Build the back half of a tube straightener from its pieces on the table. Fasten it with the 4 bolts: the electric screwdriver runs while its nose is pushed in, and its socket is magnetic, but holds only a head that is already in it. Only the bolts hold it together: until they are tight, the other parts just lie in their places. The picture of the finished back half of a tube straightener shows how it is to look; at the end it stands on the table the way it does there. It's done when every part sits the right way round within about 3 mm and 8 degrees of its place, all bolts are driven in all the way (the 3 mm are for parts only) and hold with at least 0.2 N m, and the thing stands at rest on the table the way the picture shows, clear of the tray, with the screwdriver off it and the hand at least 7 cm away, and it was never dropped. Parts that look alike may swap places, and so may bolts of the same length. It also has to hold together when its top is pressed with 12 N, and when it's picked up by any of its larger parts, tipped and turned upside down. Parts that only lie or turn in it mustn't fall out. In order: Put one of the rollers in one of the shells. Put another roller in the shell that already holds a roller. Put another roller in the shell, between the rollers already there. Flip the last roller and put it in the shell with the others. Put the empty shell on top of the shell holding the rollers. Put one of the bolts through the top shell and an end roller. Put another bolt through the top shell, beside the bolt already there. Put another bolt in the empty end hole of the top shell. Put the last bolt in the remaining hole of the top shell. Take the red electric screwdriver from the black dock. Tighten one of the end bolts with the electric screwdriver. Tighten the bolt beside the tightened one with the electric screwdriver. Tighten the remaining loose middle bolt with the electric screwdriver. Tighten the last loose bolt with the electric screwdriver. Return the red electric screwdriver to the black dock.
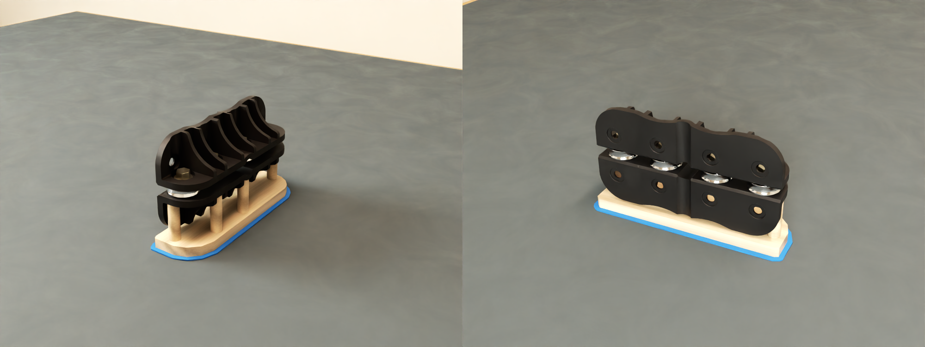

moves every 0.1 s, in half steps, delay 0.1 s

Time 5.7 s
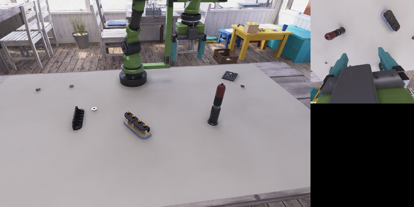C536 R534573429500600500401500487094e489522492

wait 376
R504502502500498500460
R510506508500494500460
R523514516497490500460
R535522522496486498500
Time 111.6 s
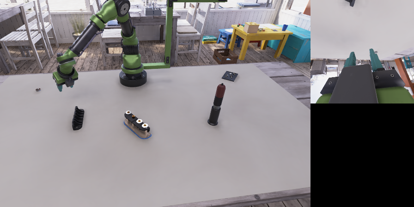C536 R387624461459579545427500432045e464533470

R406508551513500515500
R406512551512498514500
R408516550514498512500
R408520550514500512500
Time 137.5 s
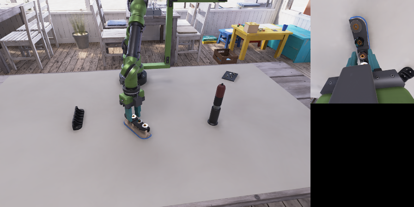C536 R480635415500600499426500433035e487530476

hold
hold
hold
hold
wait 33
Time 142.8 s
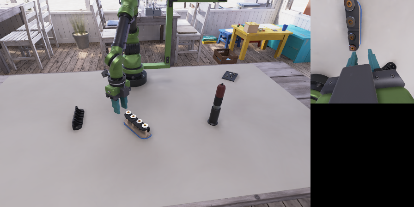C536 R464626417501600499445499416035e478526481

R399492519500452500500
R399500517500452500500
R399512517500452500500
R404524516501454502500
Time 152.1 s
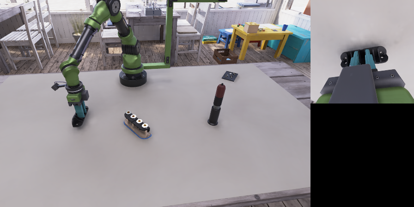C536 R423638424500600499491499400021e458532473

R572474481500580500500
R575472482500586500500e565490506
R578472482500588500500
R579472481502588499500
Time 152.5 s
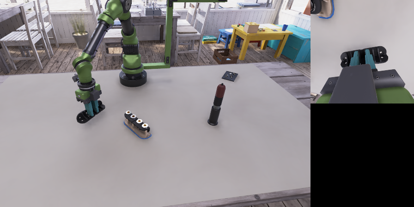C536 R439633420500600499435499424021e471529475

R578472479502586499500
R576472479500586500500
R574474480500588500500
R574476480500588500500
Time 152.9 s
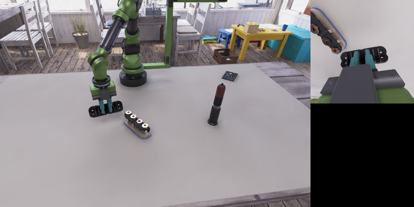C536 R453627417500600499405500470021e480529476

R576476479500588500500e556510507
R577476481500586500500
R573476483500582500500
R567478485499576498500
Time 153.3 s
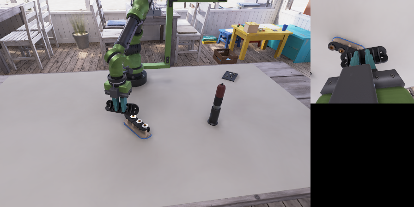C536 R469622413500600500406500533021e491530478

R557484487499566498500
R545494488500552500500
R529504492500534500500
R514512495500518500500
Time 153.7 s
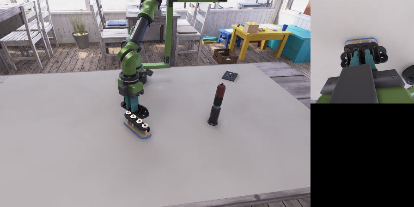C536 R481620410500600500429500570021e500533480

R505510497
R502504499500502500500
hold
hold
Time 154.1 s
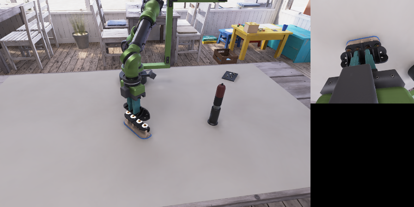C536 R482621409500600500433500574021e501534479

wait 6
R499504498502500496500
R498514497505500494500
R496526498509500491500
R499534498511500488500e493524466
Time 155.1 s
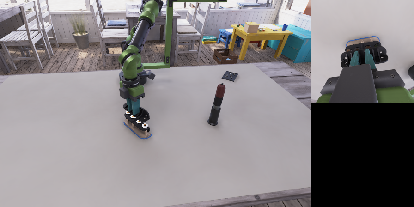C536 R482622409502600501433500574021e501535477

R499534498509500489500
R500528500505500494500
R498518501
R498512501
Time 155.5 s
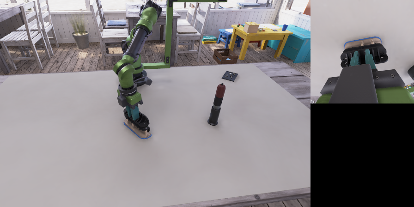C536 R481629409509599508433500574021e499539471

R500508500
R502506499
R502504499
R503504500
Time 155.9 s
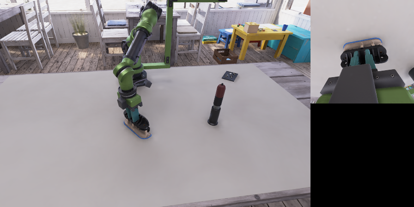C536 R481631409509599508433500574021e500540470

hold
R504504502
R505504504
hold
R505504504
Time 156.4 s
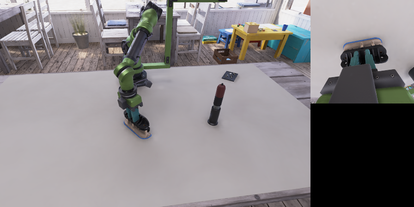C536 R481631409508599508433500574021e500540470

R503504505498500501500
R503504505497500502500
R502504503495500503500
R502502503493500505500
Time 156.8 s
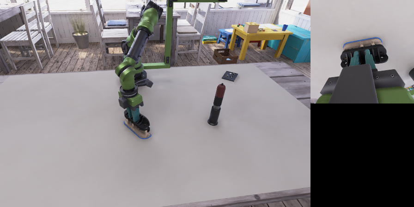C536 R482631409507600507433500574021e501539471

R504502502493500505500
R504502502495500506500
R502504503495500506500
R501504502495500503500
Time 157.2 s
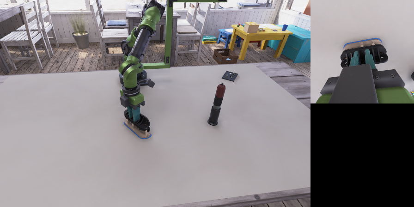C536 R482631410501600501433500574021e503538475

hold
R500504500
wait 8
R500504500500500500515
R500504500500500500510
hold
hold
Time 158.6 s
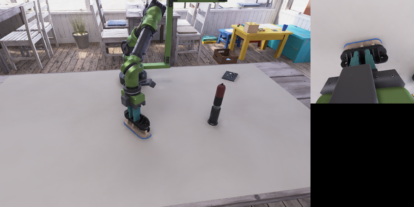C536 R482631410500600501433500574021e504538475

hold
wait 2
R500500500
hold
hold
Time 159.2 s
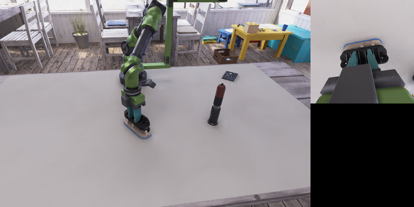C536 R482632410500600500433500574031e504538475

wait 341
R500492500
R500480500
R500464500
R500454500
R507458507498496501500
